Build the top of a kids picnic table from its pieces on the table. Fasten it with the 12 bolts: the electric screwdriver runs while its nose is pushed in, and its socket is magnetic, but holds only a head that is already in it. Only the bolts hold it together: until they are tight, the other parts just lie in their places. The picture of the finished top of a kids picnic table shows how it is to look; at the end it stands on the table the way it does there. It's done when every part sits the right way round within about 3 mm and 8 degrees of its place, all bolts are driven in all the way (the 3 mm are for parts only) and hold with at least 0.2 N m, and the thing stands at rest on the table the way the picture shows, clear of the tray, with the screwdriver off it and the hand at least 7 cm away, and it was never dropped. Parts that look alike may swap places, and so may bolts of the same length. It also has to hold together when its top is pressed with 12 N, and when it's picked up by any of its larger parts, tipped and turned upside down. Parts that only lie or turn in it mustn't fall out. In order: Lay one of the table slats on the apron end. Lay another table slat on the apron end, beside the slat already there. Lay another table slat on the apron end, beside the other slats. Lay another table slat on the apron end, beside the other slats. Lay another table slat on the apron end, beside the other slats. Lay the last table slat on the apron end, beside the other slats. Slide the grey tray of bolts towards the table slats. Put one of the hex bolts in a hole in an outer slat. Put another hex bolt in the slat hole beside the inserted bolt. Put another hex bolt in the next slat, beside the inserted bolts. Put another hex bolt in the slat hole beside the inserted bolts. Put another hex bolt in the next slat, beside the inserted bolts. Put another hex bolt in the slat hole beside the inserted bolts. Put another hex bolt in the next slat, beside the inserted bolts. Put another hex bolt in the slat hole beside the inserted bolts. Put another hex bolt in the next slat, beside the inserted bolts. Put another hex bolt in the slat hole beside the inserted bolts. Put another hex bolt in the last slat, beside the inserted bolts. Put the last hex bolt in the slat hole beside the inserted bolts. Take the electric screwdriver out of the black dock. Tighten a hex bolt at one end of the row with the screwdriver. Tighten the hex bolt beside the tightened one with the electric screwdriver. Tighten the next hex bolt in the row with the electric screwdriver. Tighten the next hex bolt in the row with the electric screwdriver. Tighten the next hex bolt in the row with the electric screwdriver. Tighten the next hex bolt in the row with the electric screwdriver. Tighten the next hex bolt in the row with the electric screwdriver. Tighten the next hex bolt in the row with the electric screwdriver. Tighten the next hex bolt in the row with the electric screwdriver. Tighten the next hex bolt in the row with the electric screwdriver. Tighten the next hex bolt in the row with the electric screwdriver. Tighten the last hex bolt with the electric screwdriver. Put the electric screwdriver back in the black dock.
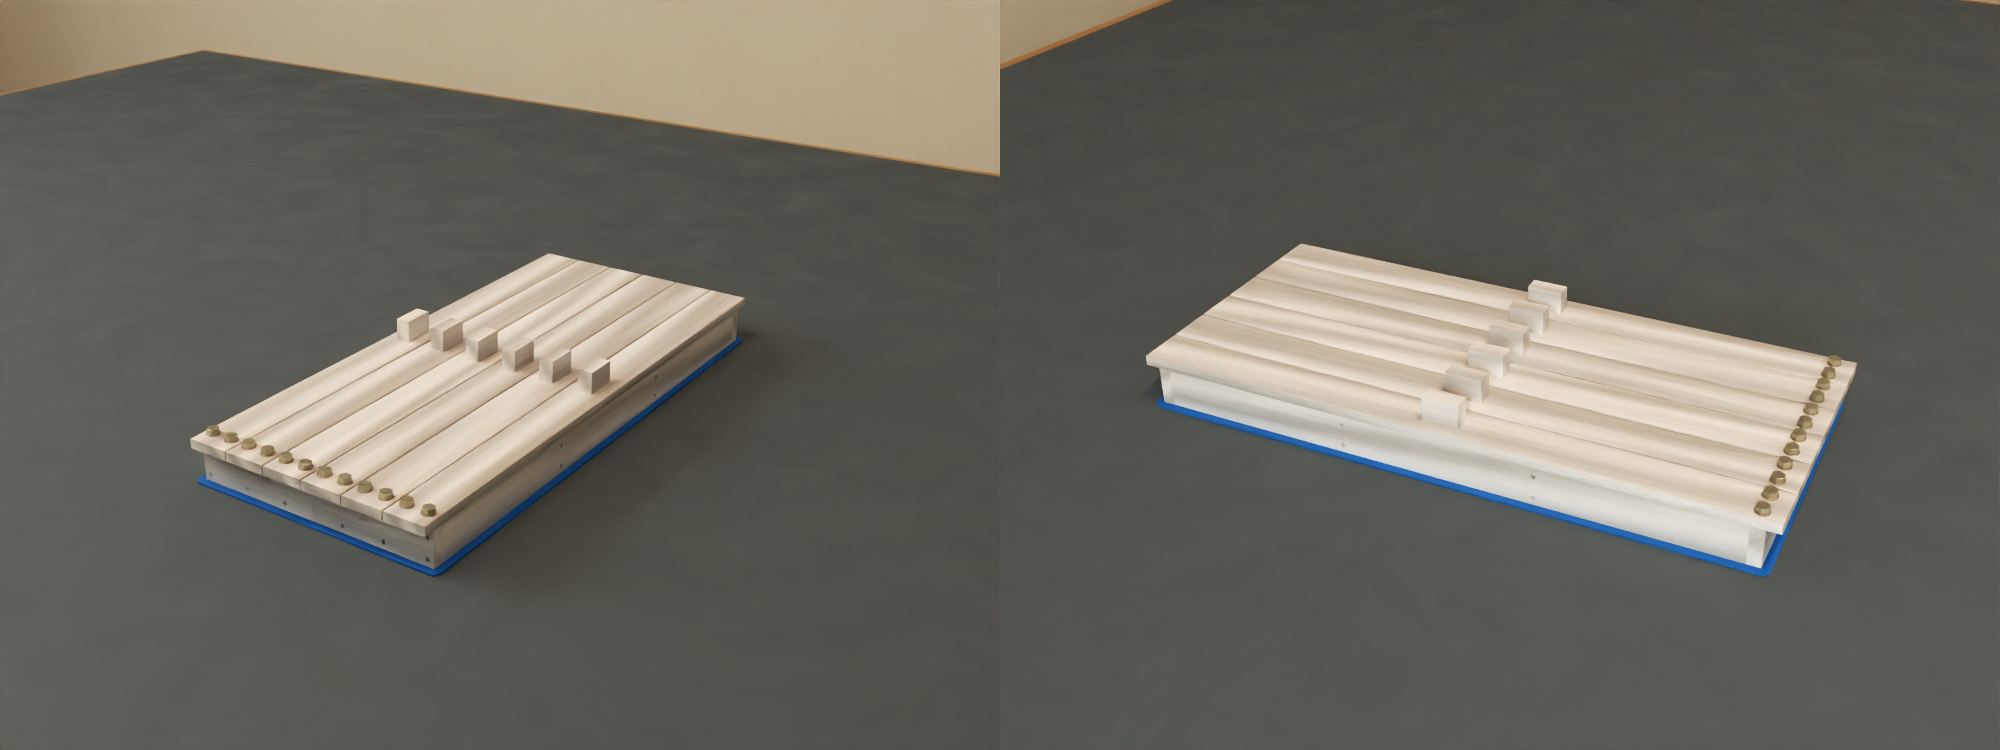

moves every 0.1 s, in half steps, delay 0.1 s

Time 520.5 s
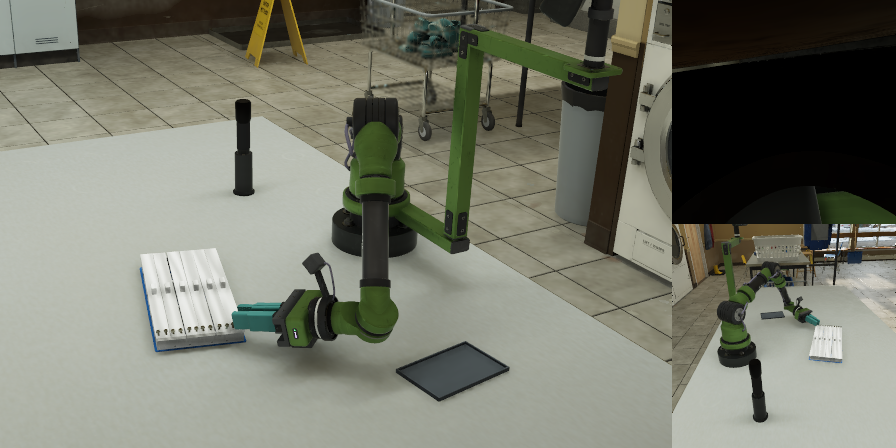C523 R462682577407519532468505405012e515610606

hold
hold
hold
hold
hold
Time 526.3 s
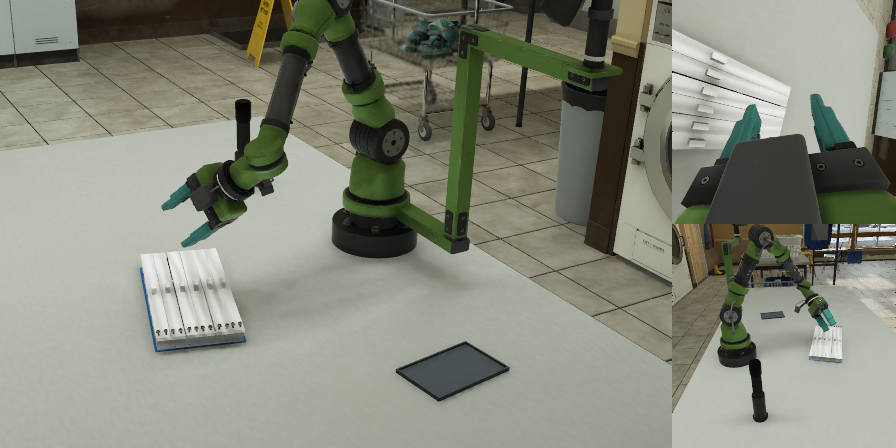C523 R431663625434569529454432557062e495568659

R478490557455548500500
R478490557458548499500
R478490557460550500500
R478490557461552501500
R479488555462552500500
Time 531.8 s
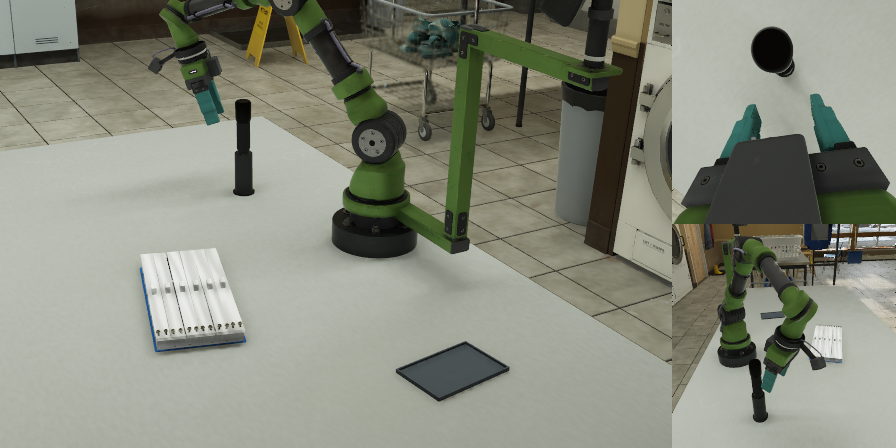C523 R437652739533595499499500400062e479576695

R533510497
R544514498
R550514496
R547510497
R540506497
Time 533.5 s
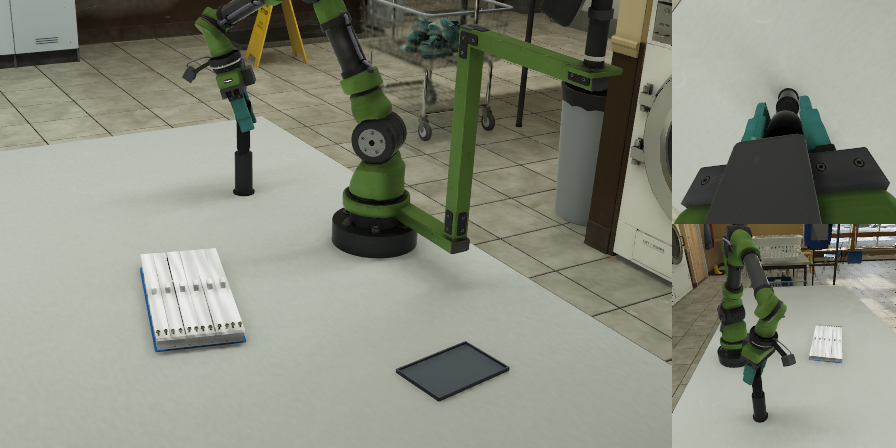C523 R455656738532595499498500400037e490569692

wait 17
R500494500
R500484500
R500466500
R500448500
R499434502
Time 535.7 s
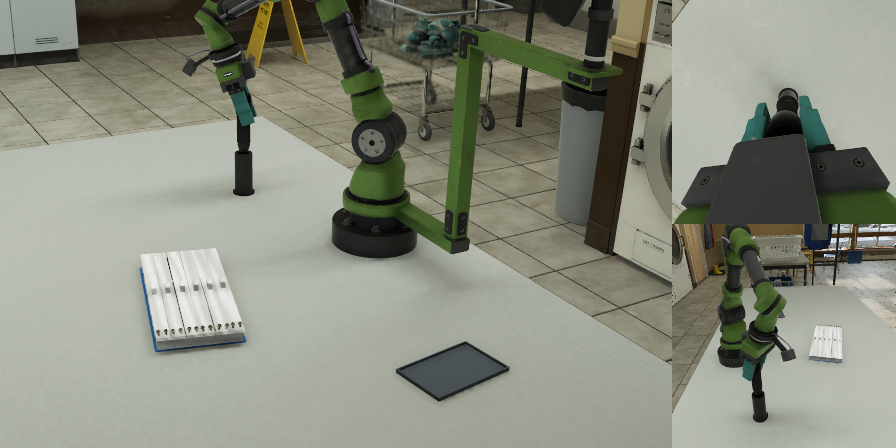C523 R455649738532595499498500400037e492568691

R499426502
R498424499
R495428492500498500500
R490442479500490500500
R483456460500482500500
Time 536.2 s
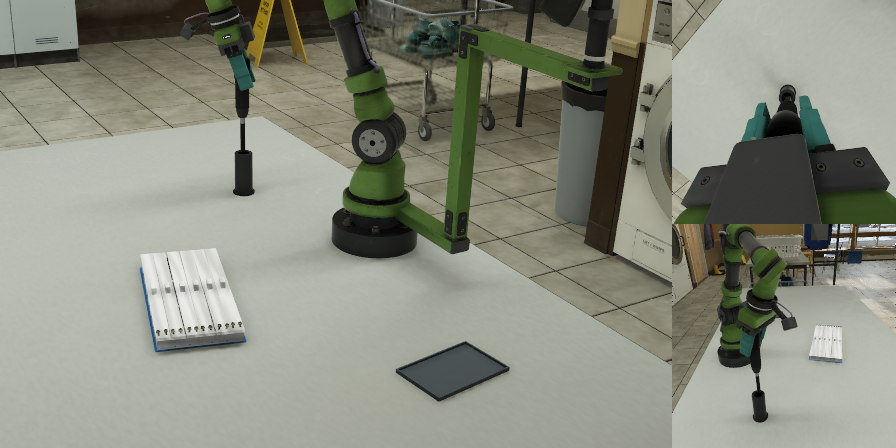C523 R454630736532595500502500400037e497566688

R473474438500474500500
R467488422500466500500
R463496412498462499500
R462498407498460499500
R462498404500460500500
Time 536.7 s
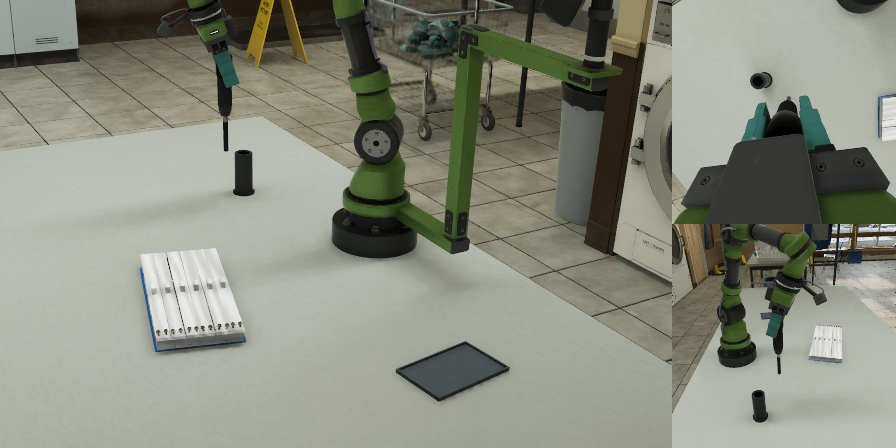C523 R445626714531594511534499406037e500564682

R462498404500460500500
R464500404500458500500
R470502402500458500500
R475502401499456502500
R478504401497454501500
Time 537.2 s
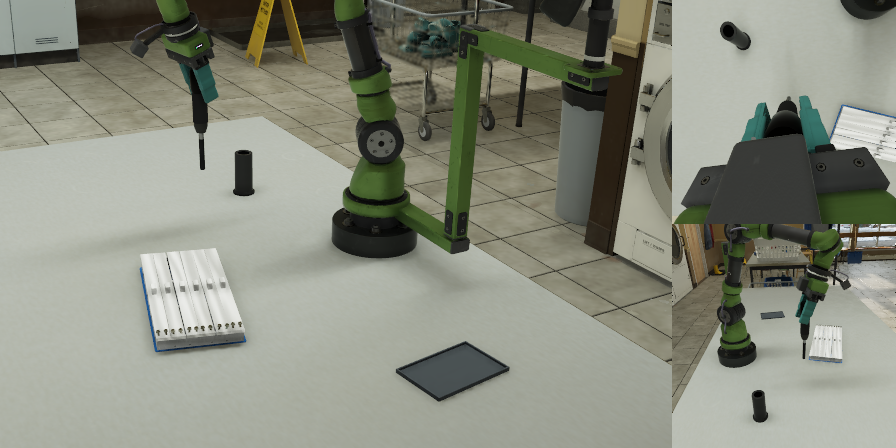C523 R436627687524594523569500427037e500564676

R484504399498454499500
R486504399500454500500
R486504399500454500500
R489504398500452500500e485506483
R496506398499452502500
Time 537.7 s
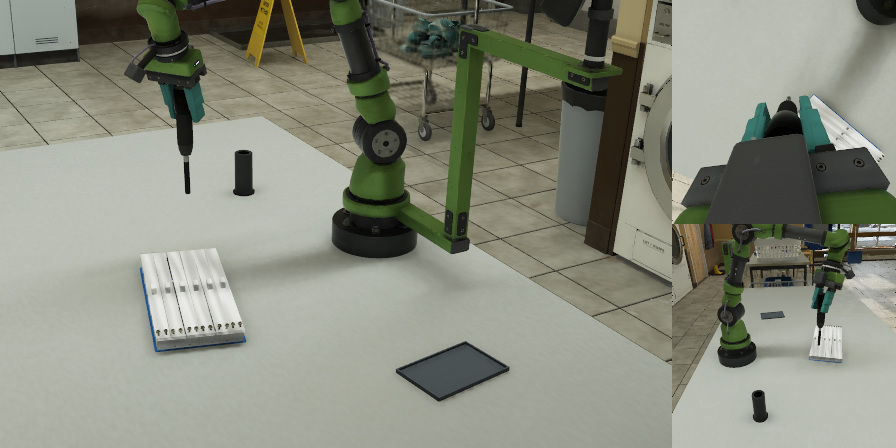C523 R433628658512594531594500465037e497566671

R501508401497452501500
R508510398498450499500
R514512397500450500500
R518512398500450500500
R521512397500450500500
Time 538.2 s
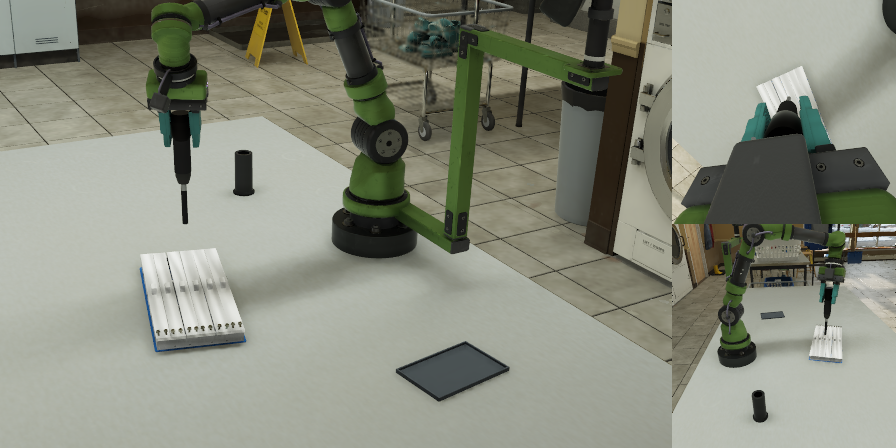C523 R435631630496594533599499512037e495568663

R526512400500450500500
R531514403498450499500
R539514406498450499500
R545516408500452500500
R548516410499452502500e496510473
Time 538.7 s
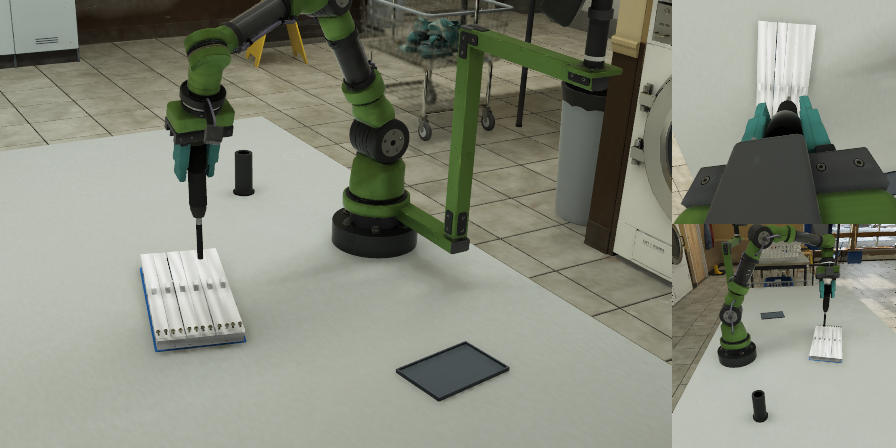C523 R445636603482594527582499557037e494570654

R550518411498452499500
R548520417498456499500
R546524425500460500500
R533526445500470500500
R523526465498480499500
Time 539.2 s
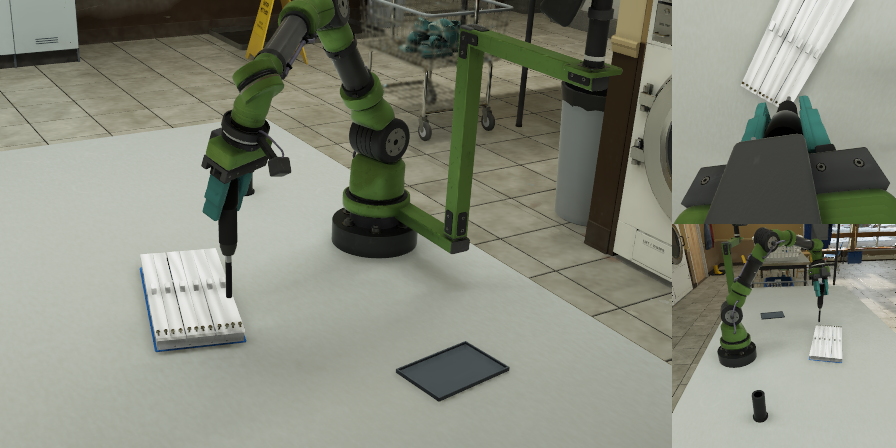C523 R458642582473594518554499584037e493574646

R511522483498490499500
R503516495
R500508500500500500500
hold
hold
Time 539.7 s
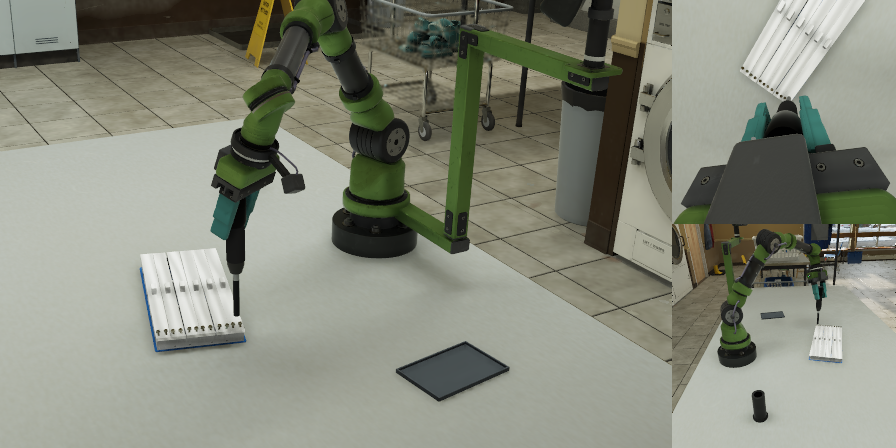C523 R459646580472595516550500587037e492575644

R500498500
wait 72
R504500498
R506504494
R507506493
R506504494
hold
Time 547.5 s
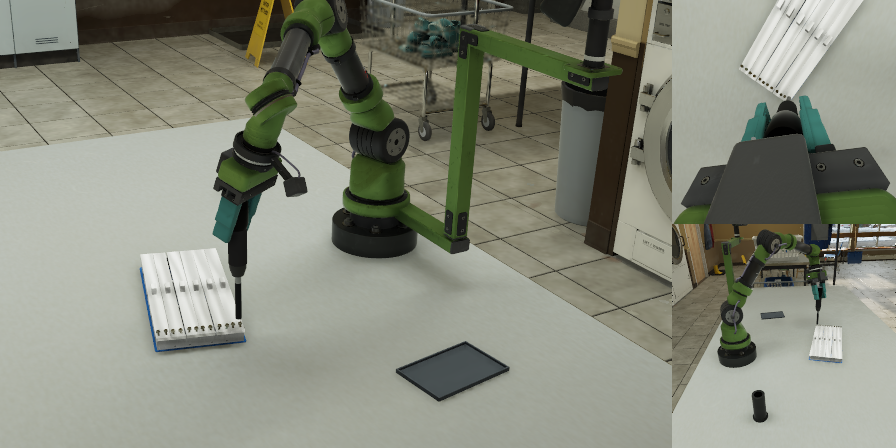C523 R460647579472595517550500587037e492576643

R501500498
R501498498
hold
hold
hold
hold
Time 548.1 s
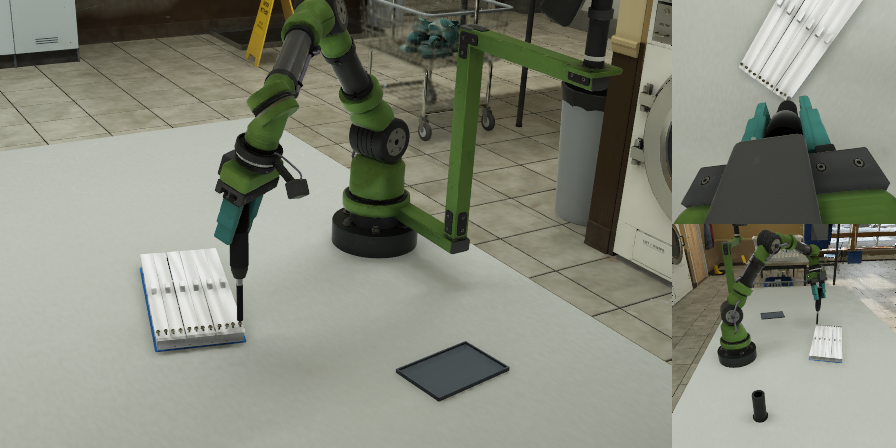C523 R461648578472595516550500587037e492576643

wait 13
R500502500
R500506500
R500506500
R500502500
hold
R500502500
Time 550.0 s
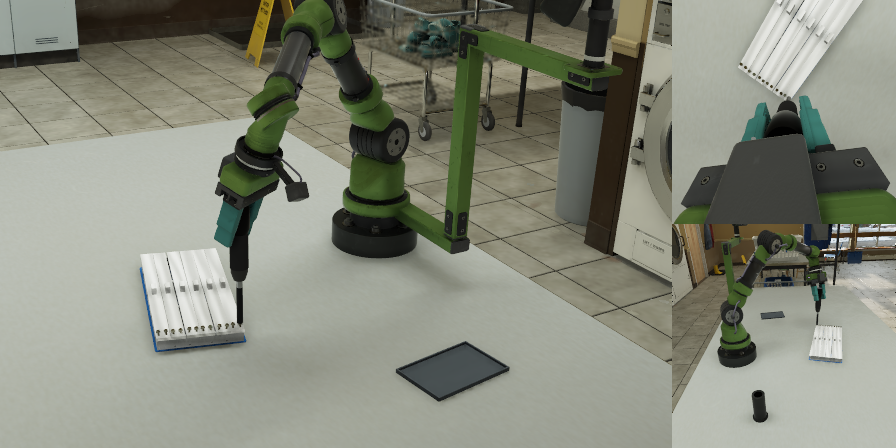C523 R461649578472595516550500587037e492576643

R501502498
hold
R503504499
R502504501
R502506501
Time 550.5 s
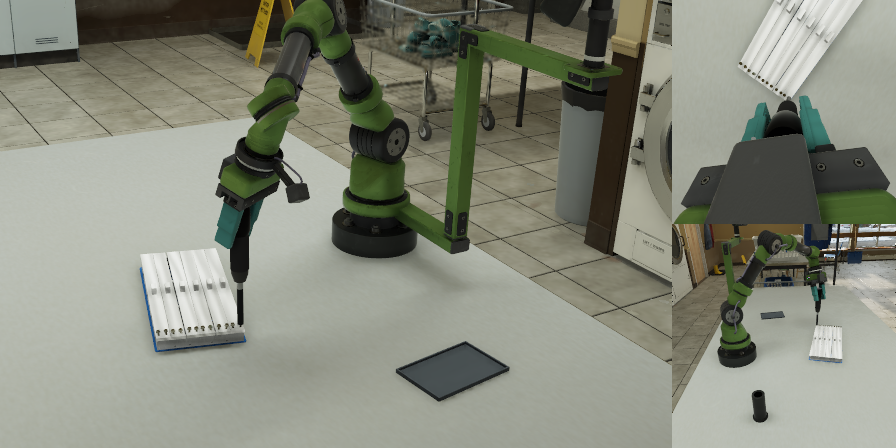C523 R461649578472595516550500587037e492576643

R502508501
R502508501
R502508501
hold
hold
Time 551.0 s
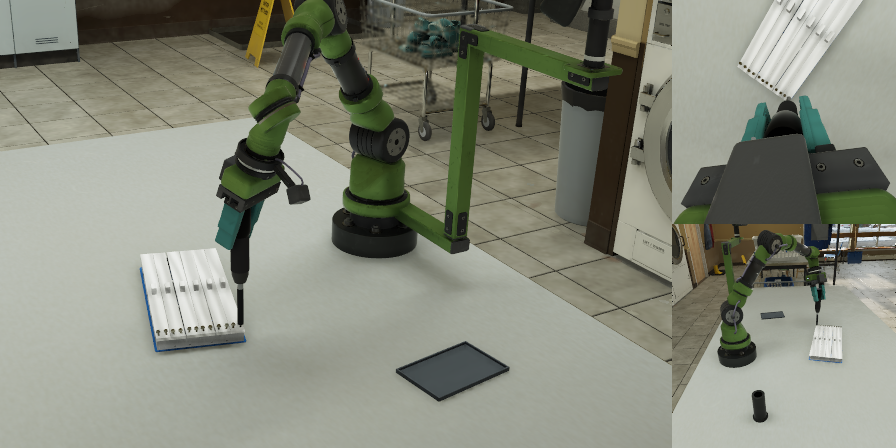C523 R461650578472595516550500587037e492576643

hold
hold
hold
hold
hold
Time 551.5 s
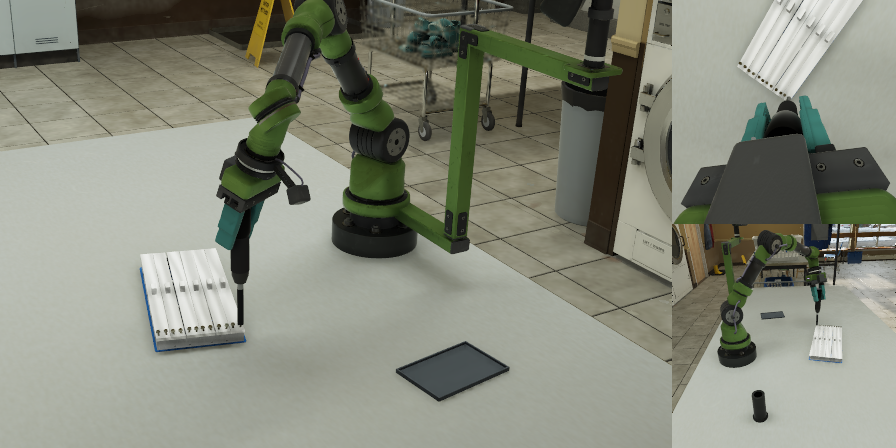C523 R461650578472595516550500587037e492576643

hold
hold
hold
hold
hold
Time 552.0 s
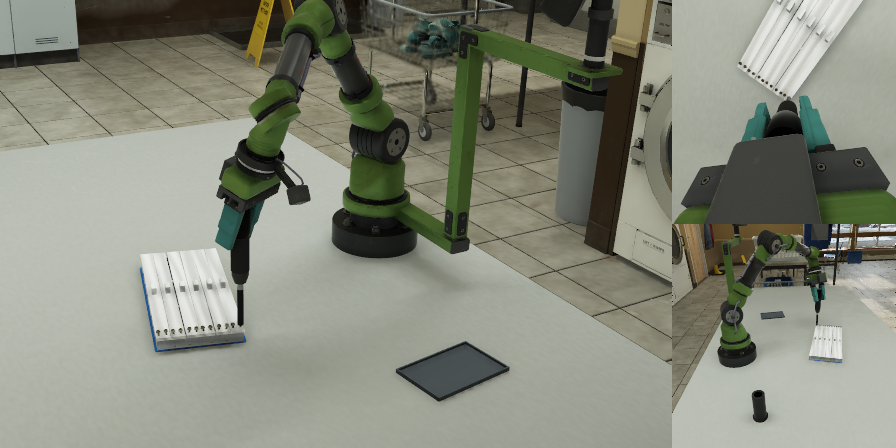C523 R461650578472595516550500587037e492576643

hold
hold
hold
hold
hold
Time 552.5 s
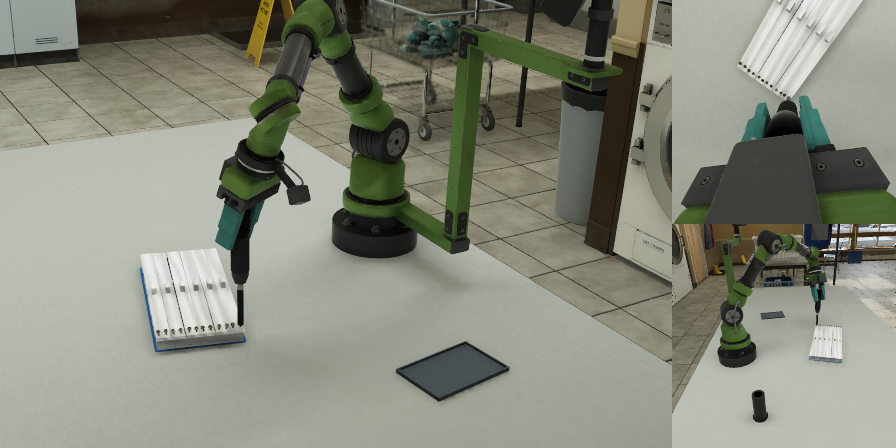C523 R461650578472595516550500587037e492576643

hold
hold
hold
R501508503
hold
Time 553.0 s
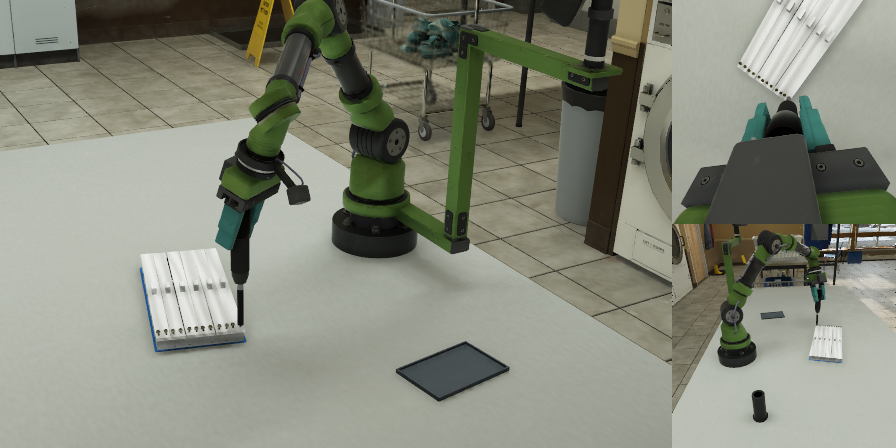C523 R461650578472595516550500587037e492576643

R500508500
R500508500
hold
R501508503
R501510503
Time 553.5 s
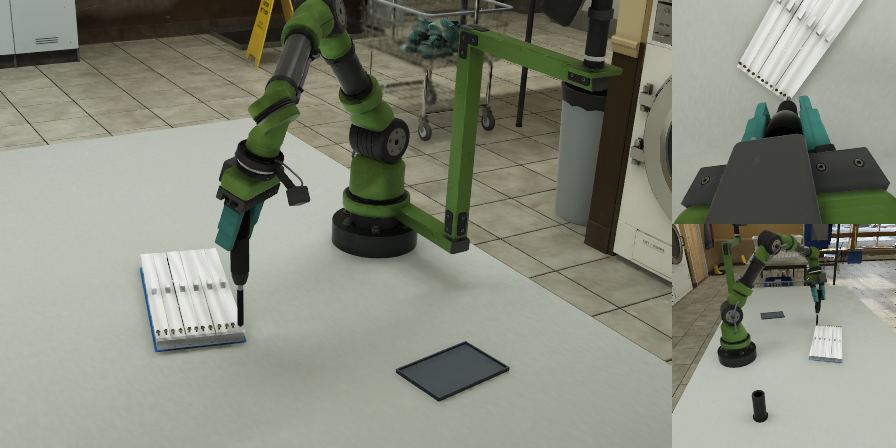C523 R461650578472595516550500587037e492576643

hold
hold
hold
hold
hold
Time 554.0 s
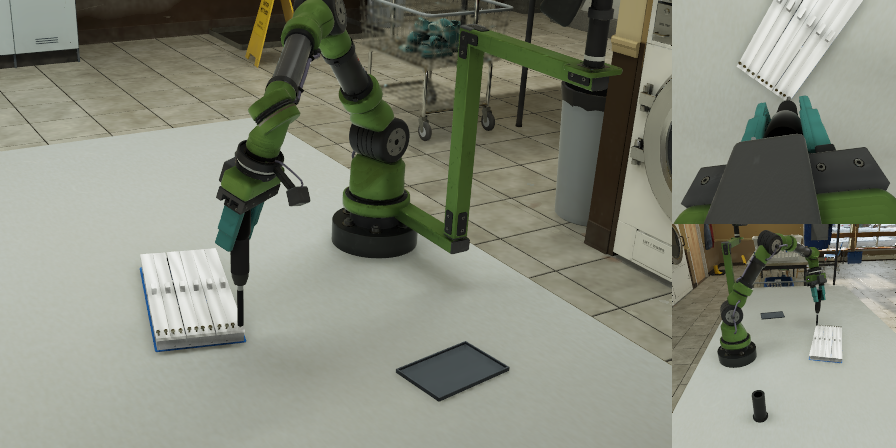C523 R461650578472595516550500587037e492576643

hold
R502510501
hold
hold
hold
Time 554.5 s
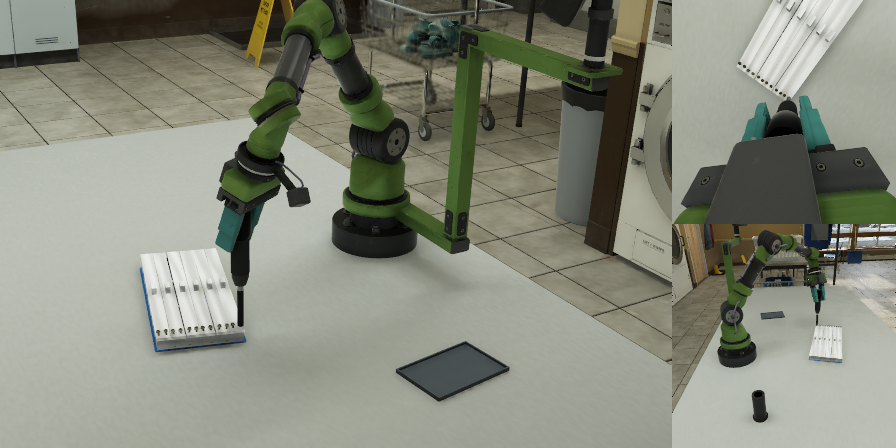C523 R461651578472595516550500587037e492576643

hold
hold
R499510502
hold
hold
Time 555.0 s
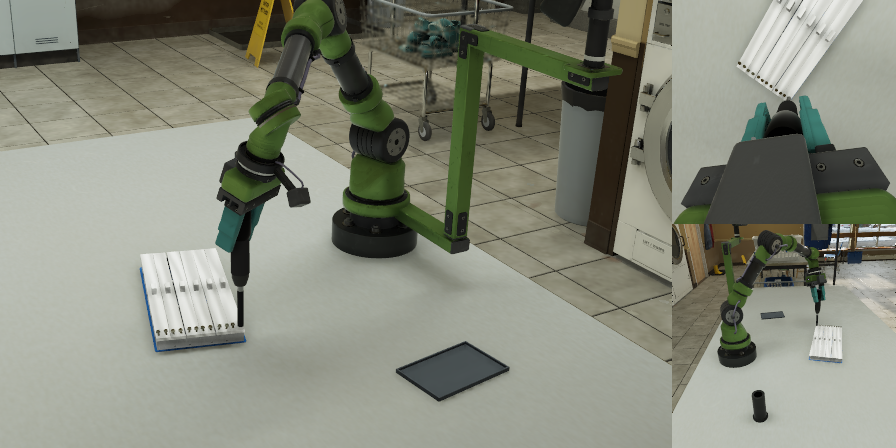C523 R461651578472595516550500587037e492576643

hold
hold
hold
hold
R502510501
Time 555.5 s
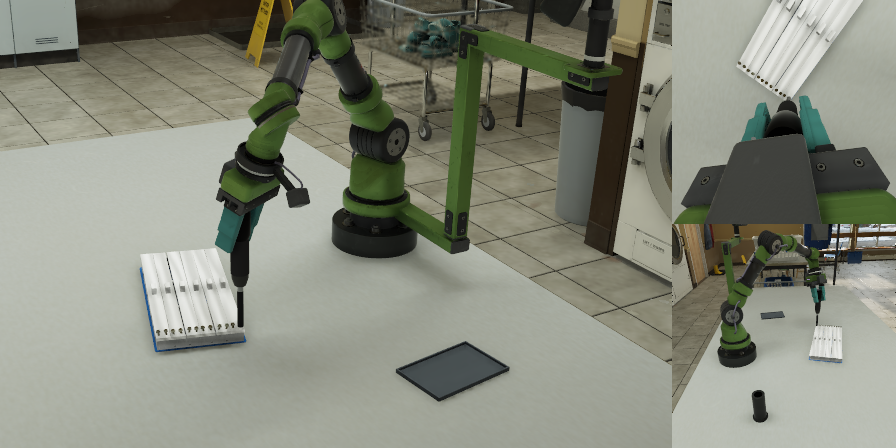C523 R461651578472595516550500587037e492576643

hold
hold
hold
hold
hold
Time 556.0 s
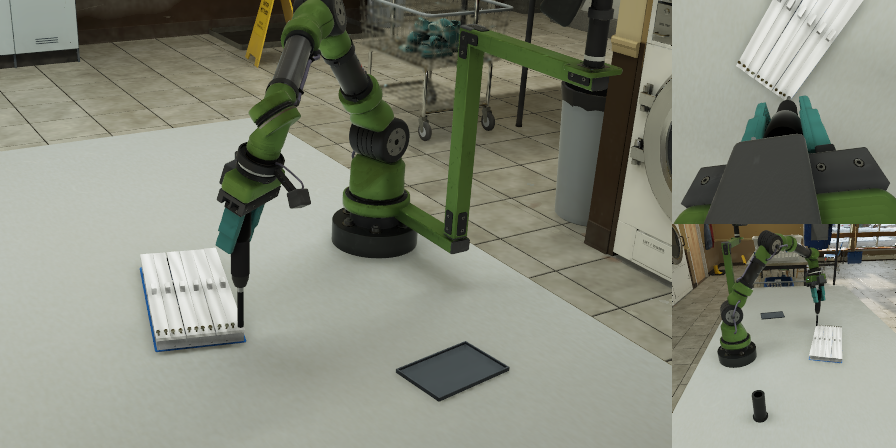C523 R461651578472595516549500587037e492576643

hold
hold
R499510502
hold
hold
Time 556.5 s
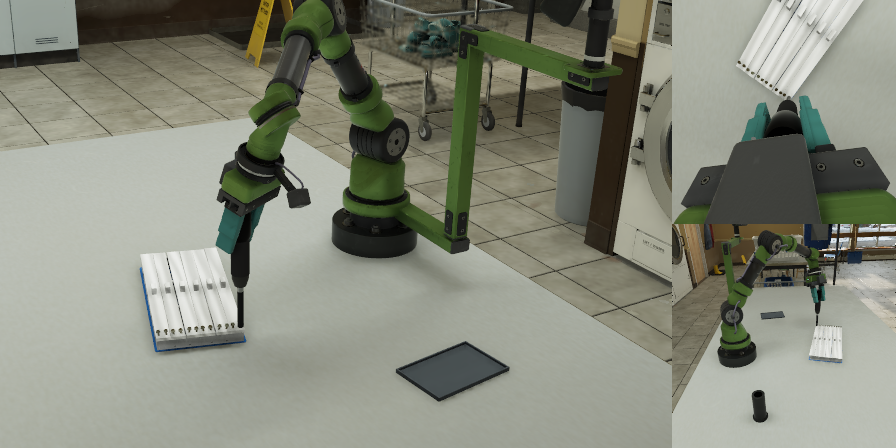C523 R461651578472595516550500587037e492576643

hold
hold
hold
hold
hold
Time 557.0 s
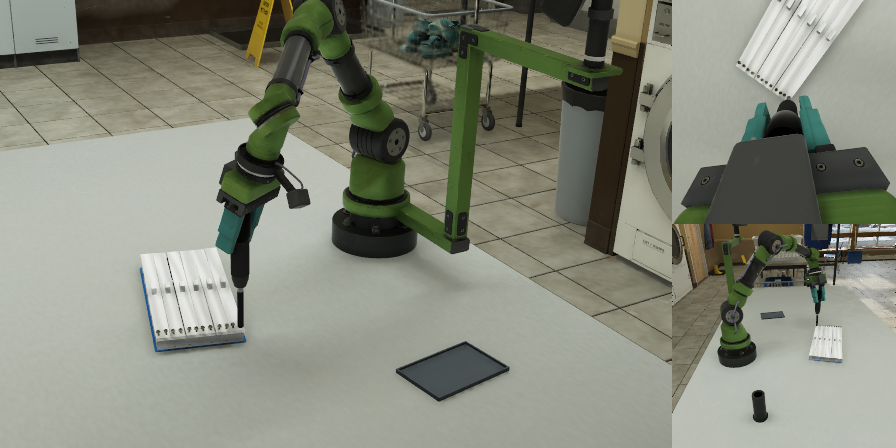C523 R461651578472595516550500587037e492576643

Re578486471
hold
R501508503
hold
hold
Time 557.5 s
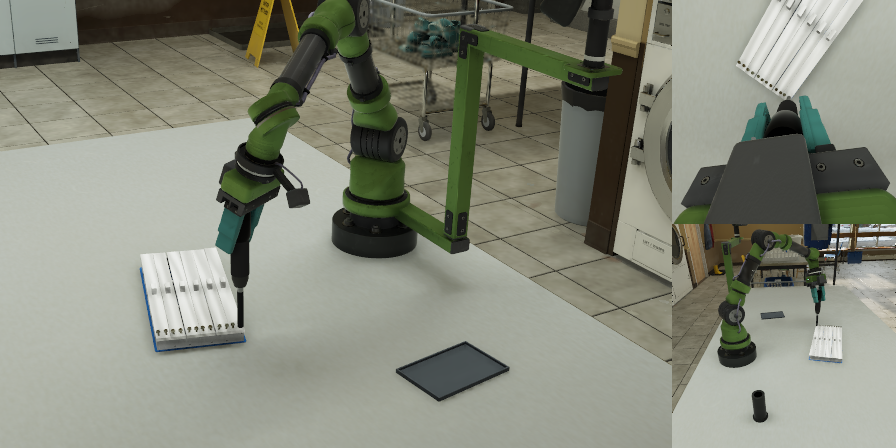C523 R461651578472595516550500587037e502574639

hold
hold
hold
hold
hold
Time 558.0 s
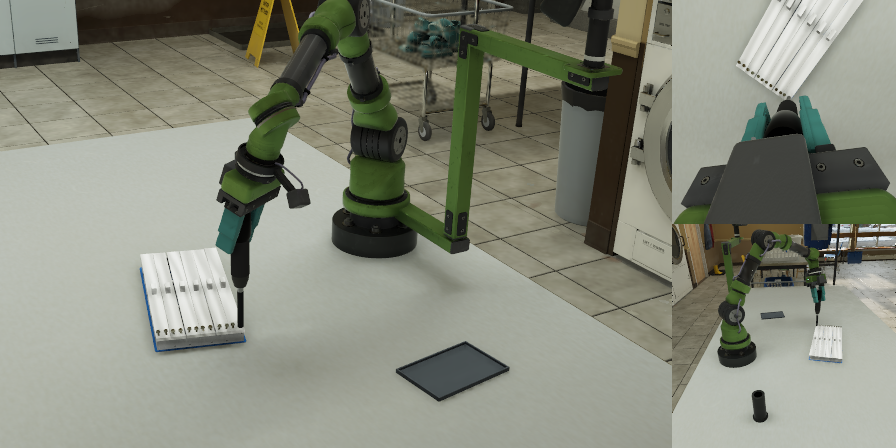C523 R461651578472595516550500587037e502574639

hold
hold
hold
hold
hold
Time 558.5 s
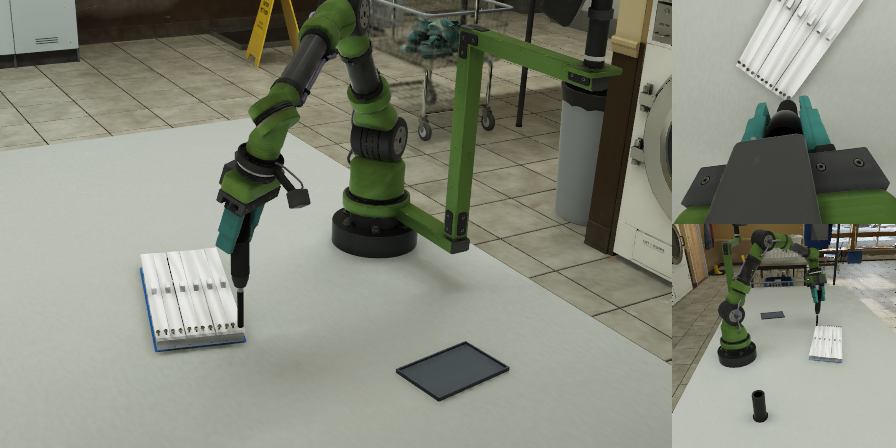C523 R461651578472595516550500587037e502574639

hold
hold
hold
hold
hold
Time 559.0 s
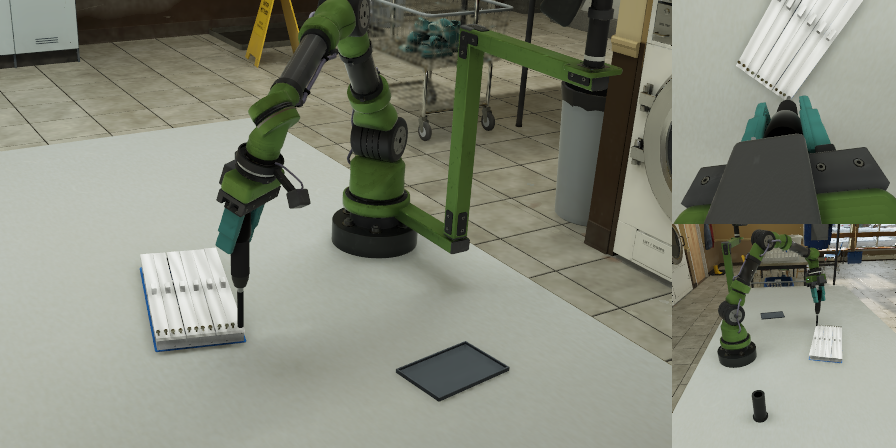C523 R461651578472595516550500587037e502574639

hold
hold
hold
hold
hold
